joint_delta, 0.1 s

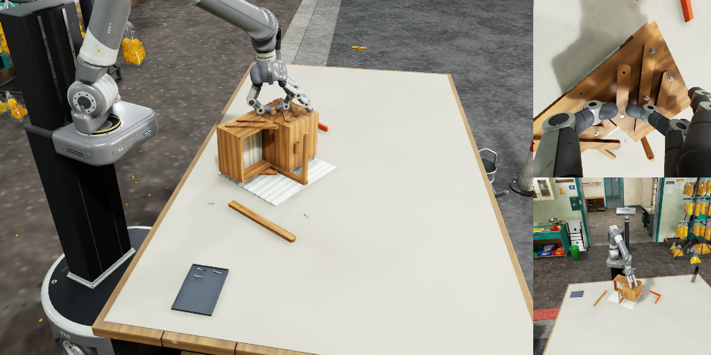R joints -22 18 13 103 -20 61 -15, 518 303 190, 10 9 -99, 82 56 13, 11, tips 0 -19 158, 30 111 167, 0 16 160, -30 111 167. Torso joints 643. Base. Camera 1168 -934 855, -40 73 -55, 88 48 0

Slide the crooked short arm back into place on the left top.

R500500500500500500500489t500502499i500501500m500498498r500501501 B500500500
